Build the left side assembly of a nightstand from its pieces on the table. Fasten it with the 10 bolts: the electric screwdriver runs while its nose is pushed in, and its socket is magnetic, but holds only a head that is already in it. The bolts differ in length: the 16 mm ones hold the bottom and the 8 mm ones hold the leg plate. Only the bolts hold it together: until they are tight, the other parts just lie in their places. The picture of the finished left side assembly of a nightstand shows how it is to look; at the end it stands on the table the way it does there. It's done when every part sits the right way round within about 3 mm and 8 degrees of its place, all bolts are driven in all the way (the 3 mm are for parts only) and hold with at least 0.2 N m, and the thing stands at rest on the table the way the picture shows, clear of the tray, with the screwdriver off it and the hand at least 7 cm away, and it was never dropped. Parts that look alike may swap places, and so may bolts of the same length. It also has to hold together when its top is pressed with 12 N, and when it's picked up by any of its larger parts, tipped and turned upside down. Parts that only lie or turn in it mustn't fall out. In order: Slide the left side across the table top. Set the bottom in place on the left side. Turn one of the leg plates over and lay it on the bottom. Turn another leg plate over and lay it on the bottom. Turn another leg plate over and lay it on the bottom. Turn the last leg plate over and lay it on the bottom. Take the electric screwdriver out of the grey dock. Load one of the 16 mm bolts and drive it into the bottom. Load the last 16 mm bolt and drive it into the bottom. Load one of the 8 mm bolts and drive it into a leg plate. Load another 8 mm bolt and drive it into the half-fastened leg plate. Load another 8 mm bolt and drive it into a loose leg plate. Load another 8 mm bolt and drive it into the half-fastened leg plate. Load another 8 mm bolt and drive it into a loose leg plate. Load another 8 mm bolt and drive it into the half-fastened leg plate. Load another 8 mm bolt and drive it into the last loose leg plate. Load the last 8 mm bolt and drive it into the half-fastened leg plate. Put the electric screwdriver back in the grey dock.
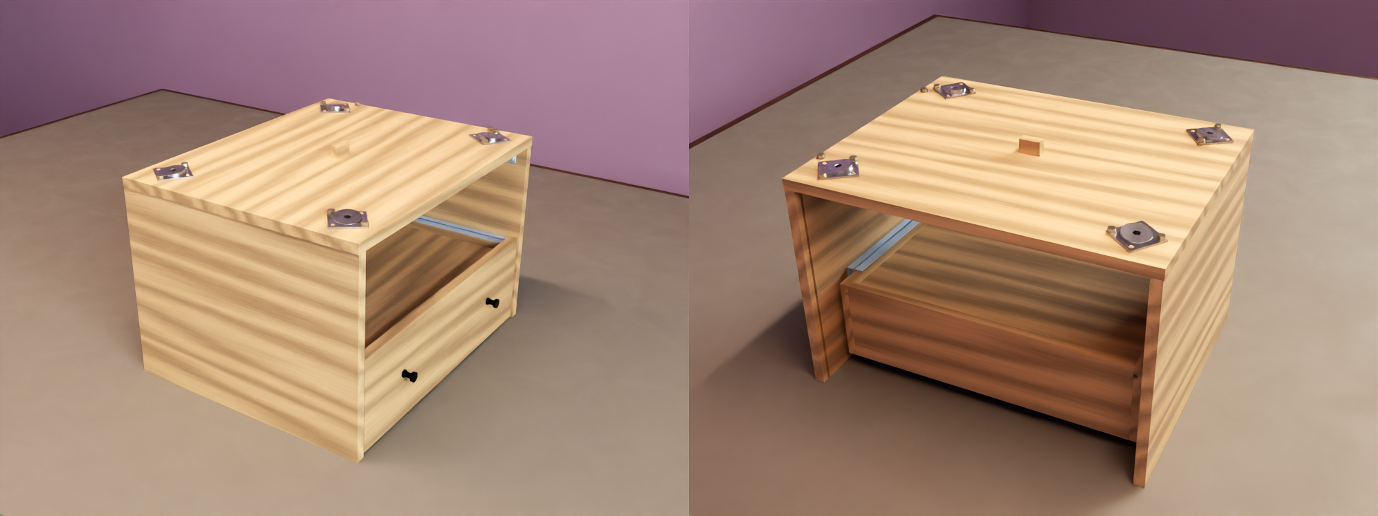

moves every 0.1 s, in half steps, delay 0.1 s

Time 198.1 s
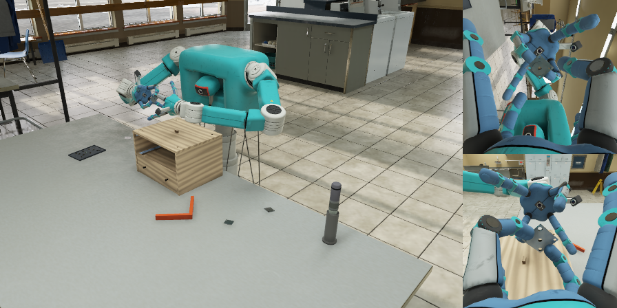C525 R420620646571500430451571450021t500482611i586500616m500517611r414500616e372647750 L427620640429500570450430449058t500536621i587500616m500465622r414500616e537626601

L488496514t500480488i501500500m500528483r505500503
L484498519t500512502i506500495m500491496r494500496
L480496520502500499500t500513501i505500496r489500492
L482496519t500509499i505500496
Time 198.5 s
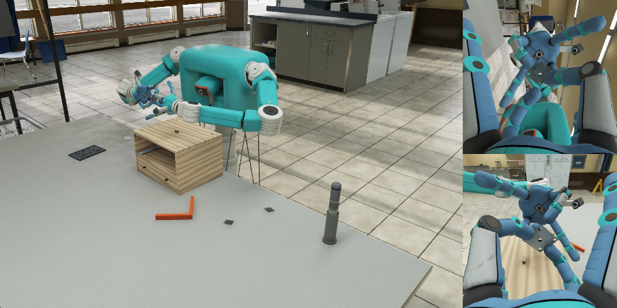C525 R420620646571500430451571450021t500482611i586500616m500517611r414500616e372647750 L424620642428499570451430449011t500517613i588500616m500493607r416500617e535627602

L485496516t500500496r493500495
L488496514r496500497
L491496512t500500499i503500497
L493496510i503500497
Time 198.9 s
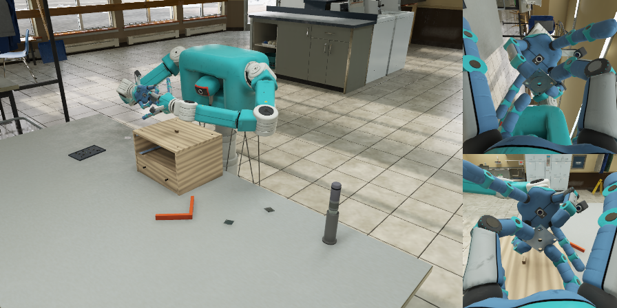C525 R420620646571500430451571450021t500482611i586500616m500517611r414500616e372647750 L420620646428499570450431448039t500526612i591500613m500474612r404500609e531627602

L495496506i504500497
L498496504
Li503500498
Li503500497
